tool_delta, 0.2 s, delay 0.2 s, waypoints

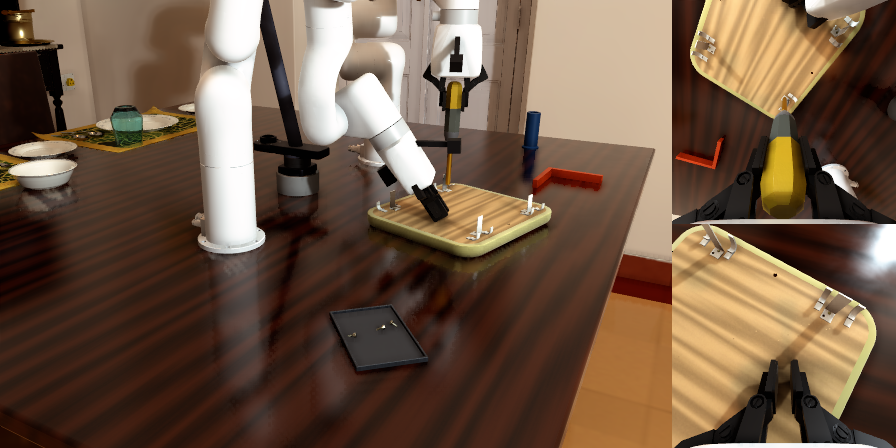R 191 398 1146, 56 82 -14, -24 0 -97, 14. L 247 224 1330, 0 100 -1, -98 0 18, 31. Camera 454, 0 35 93, 100 0 0

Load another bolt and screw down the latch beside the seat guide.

R499500501500500500501 L500500502501500501469
